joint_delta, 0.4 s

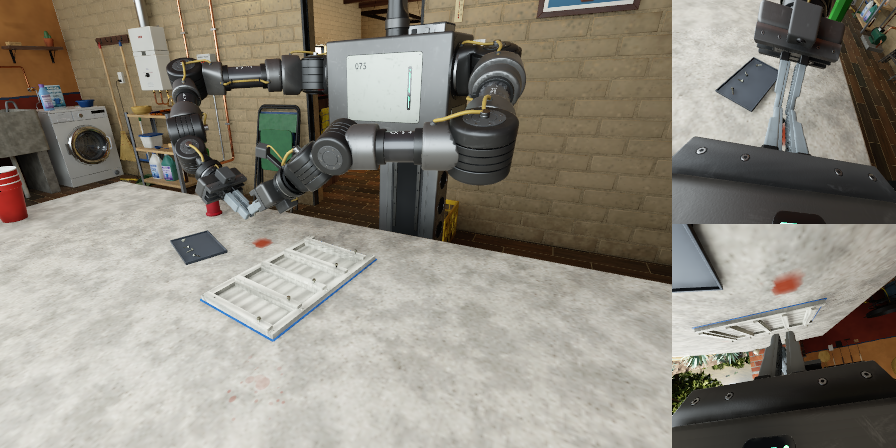R joints 94 50 -123 105 -14 26 -117, 502 -162 86, 0 82 -57, -100 1 1, 8. L joints 73 15 -86 94 -37 0 70, 501 -132 103, -1 -83 -56, -100 1 0, 6. Torso joints 649. Base. Camera 1031 457 388, -75 -52 -40, -56 83 -3

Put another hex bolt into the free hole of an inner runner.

R516503530487412495774501 L547535472602391443587494 B500500500
